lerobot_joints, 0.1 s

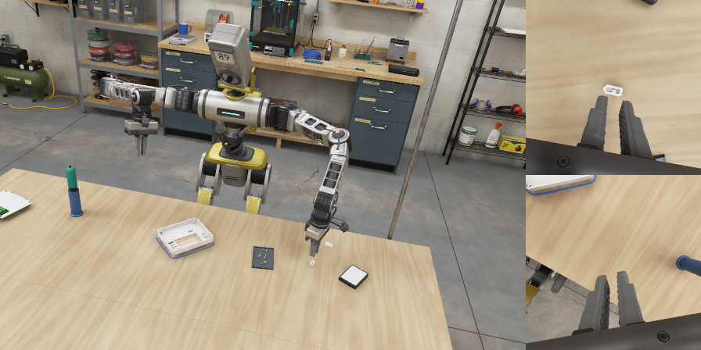R joints 114 71 -95 124 97 -93 7, 379 -278 264, 20 0 -98, 71 -69 14, 11. L joints 95 54 -120 67 104 -67 80, 510 424 58, 0 0 -100, 94 -34 1, 15. Torso joints 373. Base. Camera 1746 375 1036, -86 -11 -49, -18 98 9
{"right_j1.pos": 114.3, "right_j2.pos": 70.8, "right_j3.pos": -95.3, "right_j4.pos": 124.2, "right_j5.pos": 97.1, "right_j6.pos": -93.0, "right_j7.pos": 7.0, "right_grip.pos": 10, "left_j1.pos": 94.9, "left_j2.pos": 53.5, "left_j3.pos": -120.1, "left_j4.pos": 66.9, "left_j5.pos": 104.0, "left_j6.pos": -67.4, "left_j7.pos": 79.8, "left_grip.pos": 14, "t1.pos": 372.9, "forward.pos": 0.0, "left.pos": 0.0, "turn_left.pos": 0.0}

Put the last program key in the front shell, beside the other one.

{"right_j1.pos": 114.3, "right_j2.pos": 70.8, "right_j3.pos": -95.4, "right_j4.pos": 124.2, "right_j5.pos": 97.1, "right_j6.pos": -93.0, "right_j7.pos": 7.1, "right_grip.pos": 10, "left_j1.pos": 93.1, "left_j2.pos": 52.7, "left_j3.pos": -119.8, "left_j4.pos": 65.0, "left_j5.pos": 104.1, "left_j6.pos": -66.3, "left_j7.pos": 79.6, "left_grip.pos": 14, "t1.pos": 373.3, "forward.pos": 0.0, "left.pos": 0.0, "turn_left.pos": 0.0}
